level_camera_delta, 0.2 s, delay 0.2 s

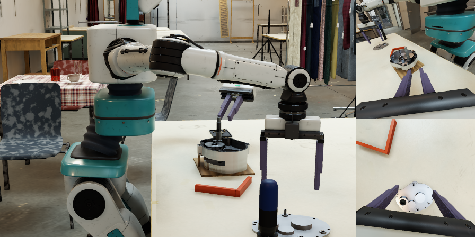R 274 426 1217, 1 100 0, 98 0 -22, 115. L 169 390 1845, -40 50 -77, -89 0 46, 27. Base. Camera 519, 0 21 98, 100 1 0

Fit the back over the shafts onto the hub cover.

R500509474499466500497 L500500500 B500500500
